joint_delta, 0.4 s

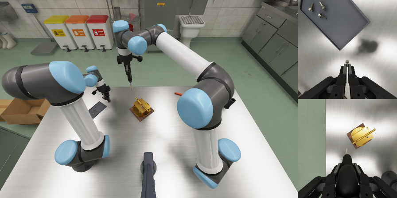R joints 39 30 53 83 90 123, 521 124 338, 0 0 -100, -99 -11 0, 35. L joints -12 18 115 111 80 -96, 512 336 48, -32 -25 -91, 93 9 -35, 3. Camera -86 -1 856, 60 -1 -80, -2 -100 0

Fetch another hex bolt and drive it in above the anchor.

R500500499499500500490 L521567403350441729499
